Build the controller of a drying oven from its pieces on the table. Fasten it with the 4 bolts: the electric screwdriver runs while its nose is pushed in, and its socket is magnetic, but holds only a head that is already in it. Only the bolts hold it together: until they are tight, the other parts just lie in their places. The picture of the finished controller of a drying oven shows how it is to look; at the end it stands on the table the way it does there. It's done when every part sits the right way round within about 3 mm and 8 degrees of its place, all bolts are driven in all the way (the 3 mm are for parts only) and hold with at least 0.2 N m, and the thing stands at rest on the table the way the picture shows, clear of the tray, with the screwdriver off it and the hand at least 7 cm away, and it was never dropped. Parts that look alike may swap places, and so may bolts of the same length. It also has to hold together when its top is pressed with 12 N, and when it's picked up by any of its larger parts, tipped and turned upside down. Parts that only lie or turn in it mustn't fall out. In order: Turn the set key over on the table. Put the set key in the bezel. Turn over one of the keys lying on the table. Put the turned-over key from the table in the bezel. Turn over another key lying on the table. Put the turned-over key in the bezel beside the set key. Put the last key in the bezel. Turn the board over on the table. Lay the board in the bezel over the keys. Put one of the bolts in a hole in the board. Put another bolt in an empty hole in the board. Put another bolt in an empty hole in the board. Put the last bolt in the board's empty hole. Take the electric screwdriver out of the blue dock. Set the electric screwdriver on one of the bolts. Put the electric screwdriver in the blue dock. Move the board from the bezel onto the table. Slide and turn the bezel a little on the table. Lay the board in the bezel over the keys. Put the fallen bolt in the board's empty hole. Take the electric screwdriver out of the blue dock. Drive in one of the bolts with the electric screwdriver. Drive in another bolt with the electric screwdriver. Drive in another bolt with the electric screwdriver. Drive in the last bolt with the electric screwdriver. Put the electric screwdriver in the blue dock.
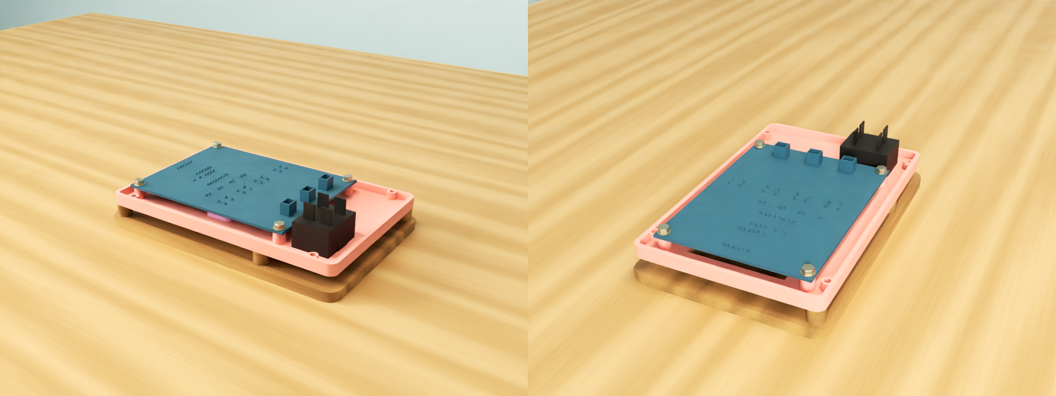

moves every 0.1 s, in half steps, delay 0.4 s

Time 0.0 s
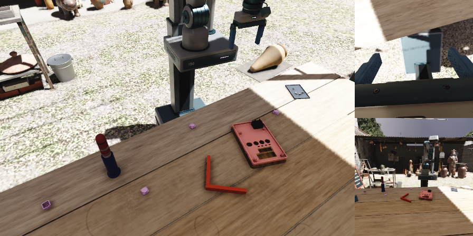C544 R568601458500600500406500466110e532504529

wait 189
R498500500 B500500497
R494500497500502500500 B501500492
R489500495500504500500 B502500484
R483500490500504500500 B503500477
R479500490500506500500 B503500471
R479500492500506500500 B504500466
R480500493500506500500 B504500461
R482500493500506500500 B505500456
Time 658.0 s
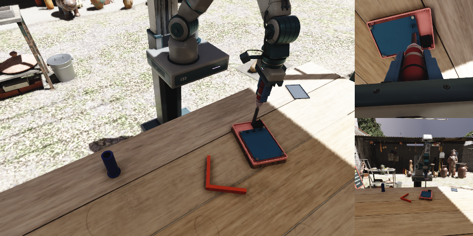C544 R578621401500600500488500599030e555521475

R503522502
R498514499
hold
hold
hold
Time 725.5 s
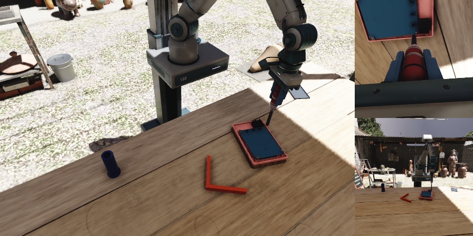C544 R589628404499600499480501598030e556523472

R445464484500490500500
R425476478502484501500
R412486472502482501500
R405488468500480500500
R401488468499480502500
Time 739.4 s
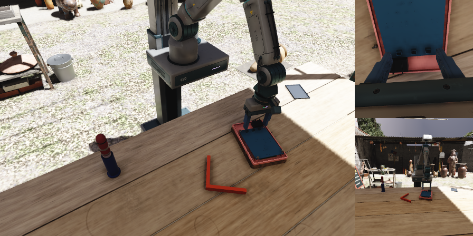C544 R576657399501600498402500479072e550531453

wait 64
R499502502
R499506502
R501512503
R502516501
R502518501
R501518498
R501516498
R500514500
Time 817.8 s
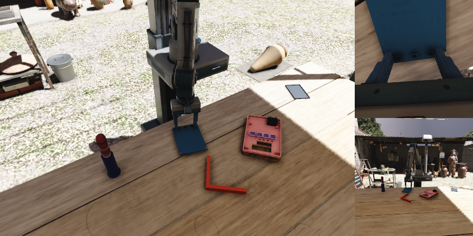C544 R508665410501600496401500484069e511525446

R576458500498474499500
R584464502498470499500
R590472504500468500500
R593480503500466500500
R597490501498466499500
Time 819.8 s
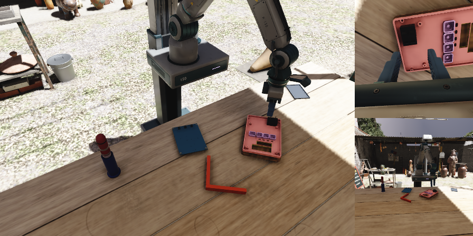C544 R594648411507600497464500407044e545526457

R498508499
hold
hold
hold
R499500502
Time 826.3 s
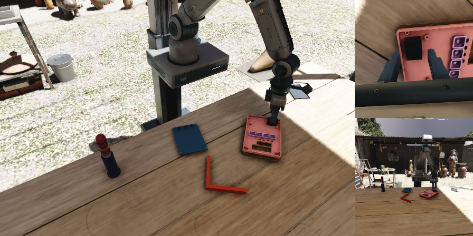C544 R598657411508600497468500405044e549532452

R502508501
R502506501
hold
hold
R500500500499500502460
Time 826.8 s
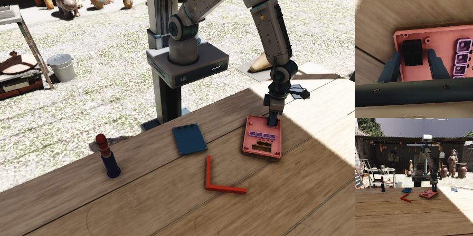C544 R598662411508600497468500405044e551535450

R499500502501500503460
R499500502502500501470
hold
hold
hold
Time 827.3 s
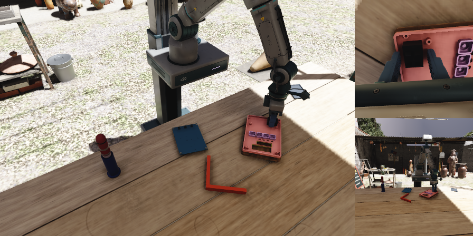C544 R598663411508600497468500405029e552535450

hold
hold
hold
hold
hold
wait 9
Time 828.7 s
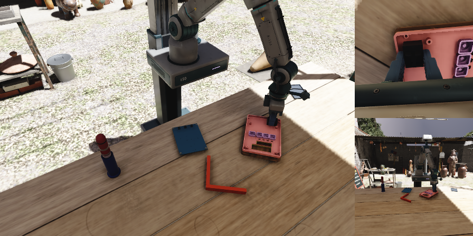C544 R598663411507600498468500405029e552535450

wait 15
R500498500
R500496500501500503500
R500494500500500504500
R500492500499500506500
R500492500500500507500
R498490499500500507500
R498492499499500506500
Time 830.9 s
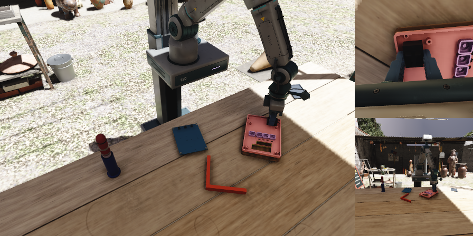C544 R598662411506600499468501405029e552535450

hold
R500496500500498504500
hold
R500498500499500502500
hold
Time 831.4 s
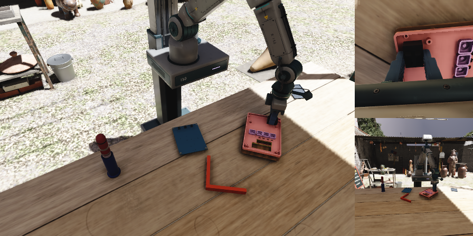C544 R597661411502600499467500405029e554535451

hold
hold
hold
hold
hold
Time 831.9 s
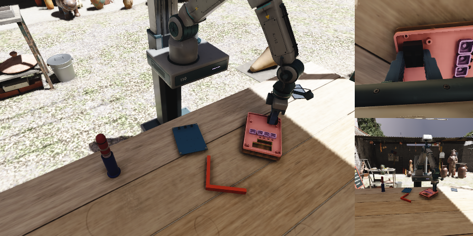C544 R598661411500600500468500405029e554536452

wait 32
R497498501
R494498499497496501500
R487496499497492501500
R481496501499490502500
R477496500500486500500
R471498497500482500500
R467498497499480502500
R468500500499480502500
R469500501499480502500
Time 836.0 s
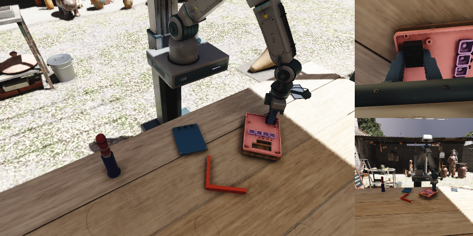C544 R595661411500600499474499403029e552534451

R466500499499482502500
R466498499499482502500
R468498500497480501500
R469498501498480499500
R467498502500480500500
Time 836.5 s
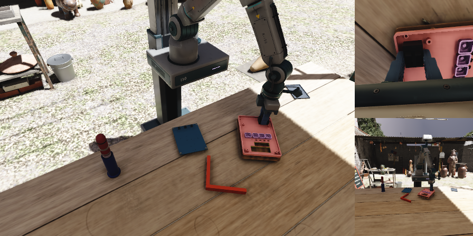C544 R587661411500600500492500400029e546532449

R468500500499482502500
R472500500499484502500
R478502499497486501500
R483504497498490499500
R491506499500494500500
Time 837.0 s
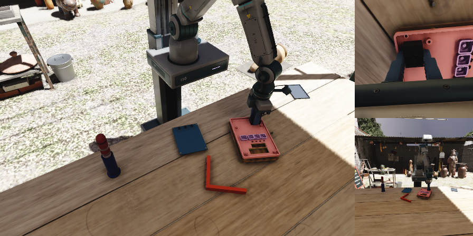C544 R578661411500600500511500401029e540530447

R496508500
R498506499497500501500
R500502500
R500500500
hold
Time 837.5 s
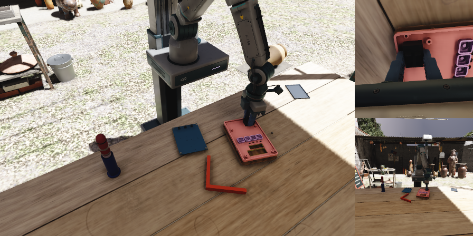C544 R574663411500600500520500402029e537531446

hold
hold
hold
hold
hold
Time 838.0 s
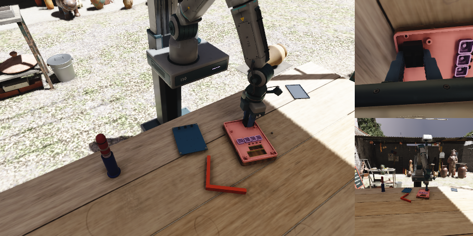C544 R574664411500600499520499402029e538531446

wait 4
R497500501
hold
hold
R500500500
hold
R500500500
hold
hold
hold
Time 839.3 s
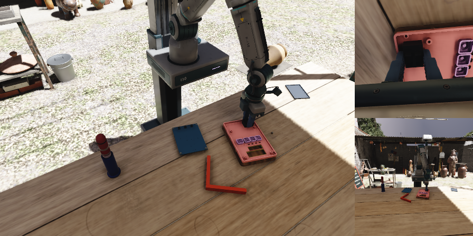C544 R573665411500600499520499402029e538531445

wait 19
R500500500500498500514
R500500500500498500513
hold
hold
hold
hold
hold
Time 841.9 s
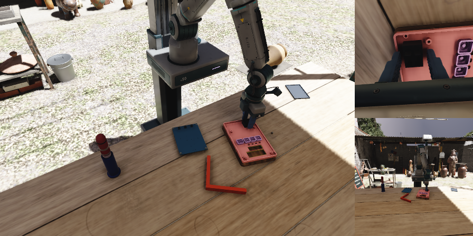C544 R573665411500600500521500402042e538532445

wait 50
R500498500
R500492500
R500484500
R500472500
R500462500500502500500
R494454499500506500500
R482452499500512500500
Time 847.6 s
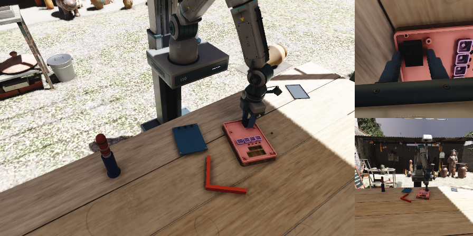C544 R573664411500600499521499402042e538531446

R464454498500524500500
R446458497500538500530
R426466496502550501500
R412474496502558501500
R407482497500562500500
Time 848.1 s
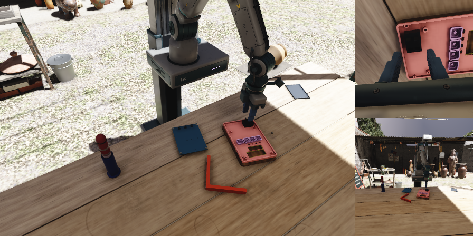C544 R571653411500600499514499401042e533525451

R407486497500562500500
R411492497502562501500
R414498497502562501500
R415502495500560500500
R412502496500560500500
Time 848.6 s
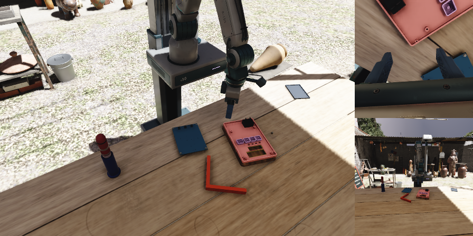C544 R547645410500600499460499409072e523516460

R409500494502562501500
R413498494502558501500
R424496495500552500500
R438496499500542500500
R458498501500530500500
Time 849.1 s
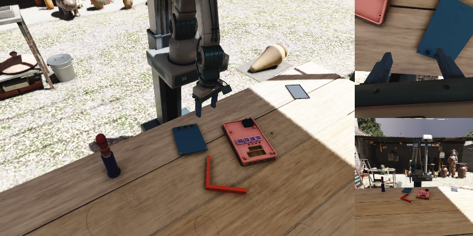C544 R523645409500600500416500445072e516515461

R475500499499518502500
hold
R497500501
hold
R500500500
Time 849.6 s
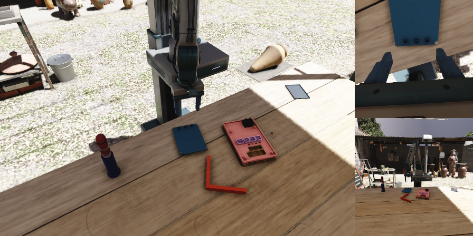C544 R509644409501600500403501476072e512514461

hold
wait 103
R500504500
R500510500
R499522502
R501534503
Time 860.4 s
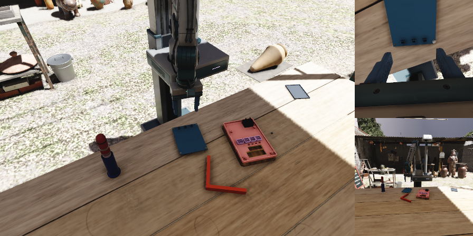C544 R508644409500600500403500477072e512514461

R501546503
R499554502
R496556502
R496550502
R501542503
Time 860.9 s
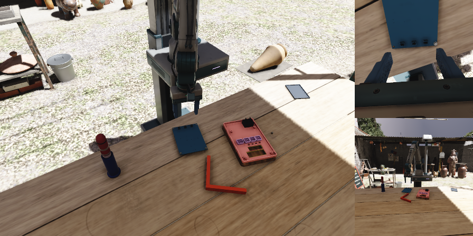C544 R508651409500600500403500477072e512517456

R502534501
R500526500
R500520500
R500514500
R500512500
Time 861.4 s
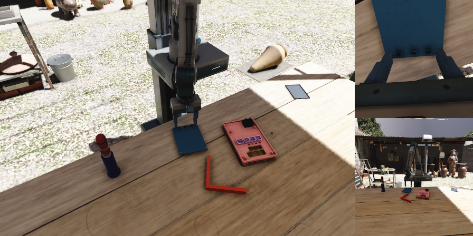C544 R508663410500600500403500477072e512523448

R500508500
R500506500
hold
hold
R502500501501500498460
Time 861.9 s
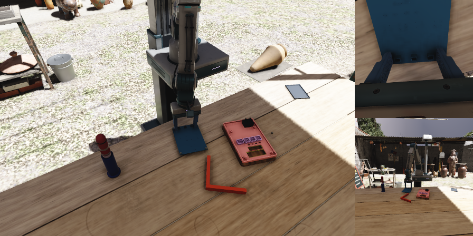C544 R508668410500600500403500477072e511527443

R502500501501500498460
R500500500500500500460
R500500500500500500490
R500500500500500500490
R500500500500500500490
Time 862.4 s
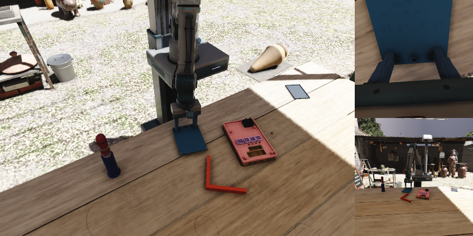C544 R508668410501600500403501477064e511527443

hold
hold
hold
hold
hold
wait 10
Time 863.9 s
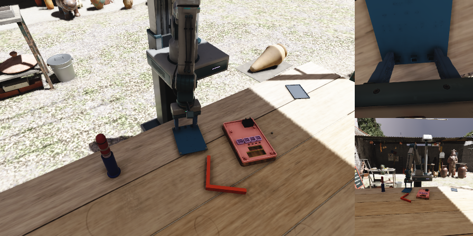C544 R508668410501600500403501477064e511527443

hold
hold
hold
hold
hold
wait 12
